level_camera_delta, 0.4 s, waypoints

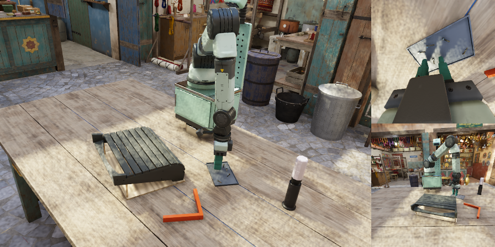R 165 684 952, -2 100 0, -10 0 -100, 28. Camera 713, 2 47 88, 100 -5 0

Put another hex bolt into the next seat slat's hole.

R502477500504500540500
